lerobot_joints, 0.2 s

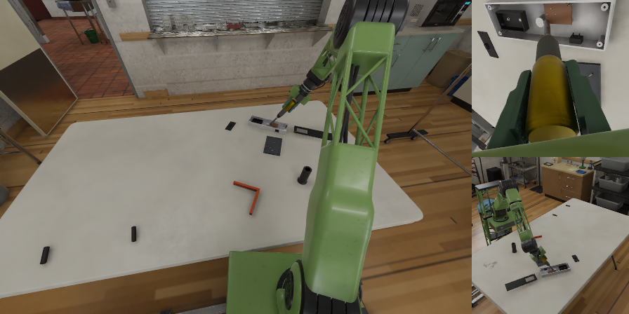R joints 12 47 86 35 59 -23, 944 -67 152, 1 51 -86, -19 -85 -50, 35. Torso joints 587. Base. Head 2 48. Camera 19 197 747, 67 2 -74, 3 -100 0
{"j1.pos": 12.0, "j2.pos": 47.1, "j3.pos": 86.5, "j4.pos": 34.9, "j5.pos": 58.9, "j6.pos": -22.9, "grip.pos": 33, "t1.pos": 586.9, "forward.pos": 0.0, "left.pos": 0.0, "turn_left.pos": 0.0, "pan.pos": 1.9, "tilt.pos": 47.9}

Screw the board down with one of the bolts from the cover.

{"j1.pos": 12.8, "j2.pos": 47.1, "j3.pos": 86.6, "j4.pos": 36.8, "j5.pos": 60.0, "j6.pos": -24.9, "grip.pos": 0, "t1.pos": 587.1, "forward.pos": 0.0, "left.pos": 0.0, "turn_left.pos": 0.0, "pan.pos": 2.0, "tilt.pos": 47.9}
